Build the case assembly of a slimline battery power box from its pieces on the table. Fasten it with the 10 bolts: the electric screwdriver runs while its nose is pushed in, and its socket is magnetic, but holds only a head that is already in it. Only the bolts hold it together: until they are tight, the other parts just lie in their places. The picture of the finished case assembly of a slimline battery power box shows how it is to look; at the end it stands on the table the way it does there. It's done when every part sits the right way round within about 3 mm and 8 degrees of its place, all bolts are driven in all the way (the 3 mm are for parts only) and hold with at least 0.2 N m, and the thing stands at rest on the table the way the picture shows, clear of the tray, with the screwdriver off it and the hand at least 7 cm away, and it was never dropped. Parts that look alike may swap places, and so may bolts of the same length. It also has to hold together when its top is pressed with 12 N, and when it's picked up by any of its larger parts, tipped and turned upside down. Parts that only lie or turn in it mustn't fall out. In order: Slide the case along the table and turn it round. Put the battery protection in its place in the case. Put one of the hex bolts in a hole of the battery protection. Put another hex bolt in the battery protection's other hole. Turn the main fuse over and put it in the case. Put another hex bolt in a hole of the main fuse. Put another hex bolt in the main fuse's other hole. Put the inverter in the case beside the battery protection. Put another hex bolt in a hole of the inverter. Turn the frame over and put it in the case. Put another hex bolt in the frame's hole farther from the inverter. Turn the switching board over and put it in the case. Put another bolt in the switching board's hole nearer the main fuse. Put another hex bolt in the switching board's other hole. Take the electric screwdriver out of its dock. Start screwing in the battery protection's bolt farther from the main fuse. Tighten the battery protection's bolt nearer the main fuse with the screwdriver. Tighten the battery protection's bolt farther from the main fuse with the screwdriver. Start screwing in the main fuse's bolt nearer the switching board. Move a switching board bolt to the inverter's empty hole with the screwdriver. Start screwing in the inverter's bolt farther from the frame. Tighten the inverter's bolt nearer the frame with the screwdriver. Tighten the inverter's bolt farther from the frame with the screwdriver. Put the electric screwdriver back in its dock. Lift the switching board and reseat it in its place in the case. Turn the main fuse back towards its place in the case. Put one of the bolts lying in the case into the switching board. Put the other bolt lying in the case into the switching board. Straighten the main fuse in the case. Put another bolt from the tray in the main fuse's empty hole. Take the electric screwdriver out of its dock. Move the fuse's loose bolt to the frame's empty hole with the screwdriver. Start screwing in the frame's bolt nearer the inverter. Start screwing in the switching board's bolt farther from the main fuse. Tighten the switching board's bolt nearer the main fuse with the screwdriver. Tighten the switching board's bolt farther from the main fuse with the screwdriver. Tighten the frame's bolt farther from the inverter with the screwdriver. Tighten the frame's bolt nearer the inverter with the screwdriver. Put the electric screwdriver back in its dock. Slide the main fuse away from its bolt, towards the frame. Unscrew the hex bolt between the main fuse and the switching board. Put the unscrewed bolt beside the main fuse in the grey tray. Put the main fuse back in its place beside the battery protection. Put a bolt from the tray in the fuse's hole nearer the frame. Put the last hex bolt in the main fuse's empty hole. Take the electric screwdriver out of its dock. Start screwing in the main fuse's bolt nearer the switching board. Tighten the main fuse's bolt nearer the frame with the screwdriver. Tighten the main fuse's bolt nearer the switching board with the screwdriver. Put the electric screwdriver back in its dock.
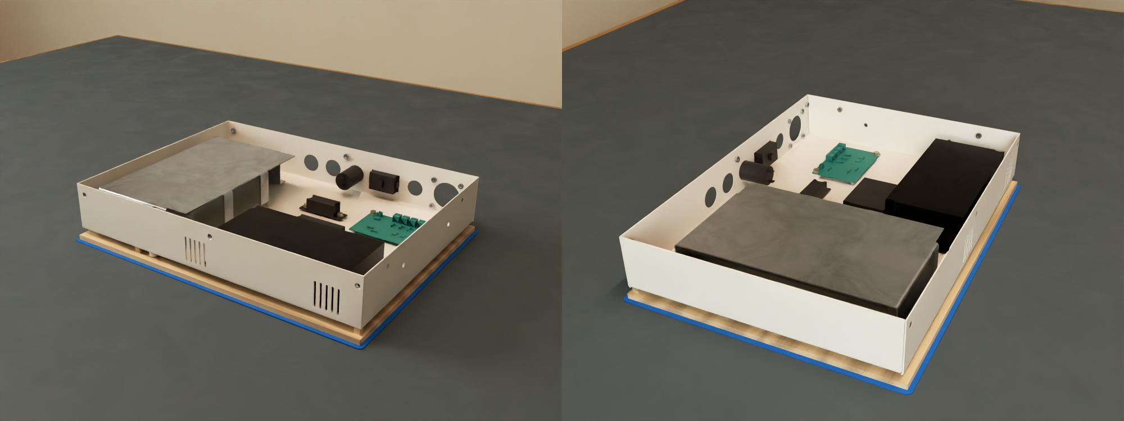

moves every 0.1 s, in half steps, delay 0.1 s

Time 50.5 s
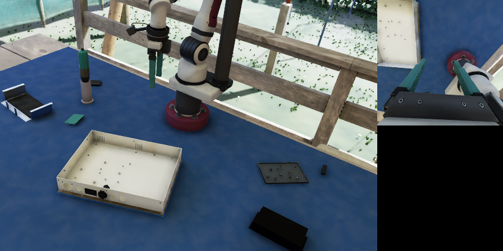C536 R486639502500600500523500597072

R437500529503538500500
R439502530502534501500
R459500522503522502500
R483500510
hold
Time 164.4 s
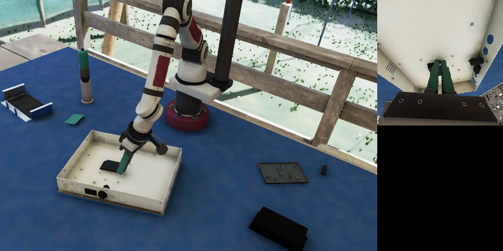C536 R467688444468595503456488411006

hold
R501498498
R503502500
R503504500
R500504500
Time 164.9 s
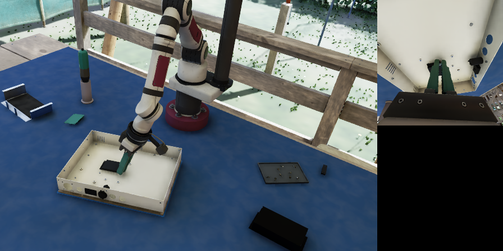C536 R467688443468595502456488411006

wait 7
R500500500
R500498500
R497498500
R497498500
R497500500
R500504500
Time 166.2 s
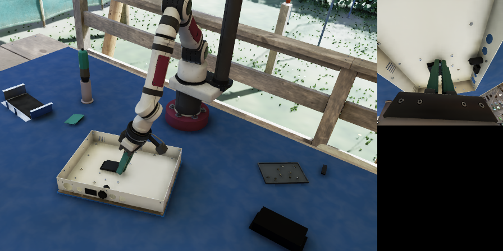C536 R467688443469595502456488411006

R500504500
hold
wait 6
R500502500
R501504498
R501504498
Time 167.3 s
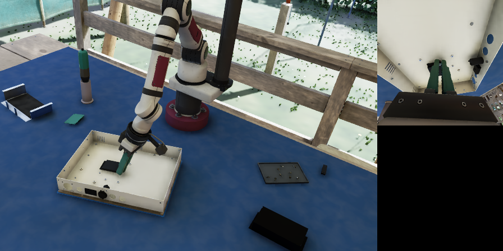C536 R467688443469595502456488411006

R500504500
hold
R500502500
hold
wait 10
R502502501498500499515
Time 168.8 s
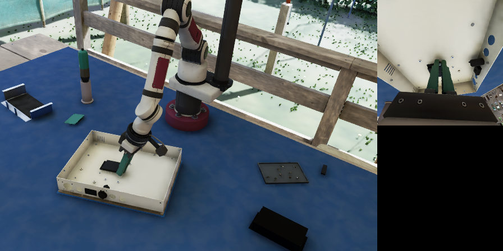C536 R467689443468595502456488411006

R502502501498500499504
hold
R500500500
hold
hold
